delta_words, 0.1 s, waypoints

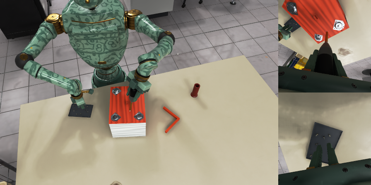R -384 1153 716, 0 100 0, 45 0 -90, 15. L -48 846 578, -36 91 -21, 67 9 -74, 36. Base. Camera 1219, -1 82 58, 100 2 0

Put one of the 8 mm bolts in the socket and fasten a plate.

R down 9 near 1 tipaway 0 open 1 L right 20 down 3 near 37 ccw 5 tipright 7 close 10 B500500499
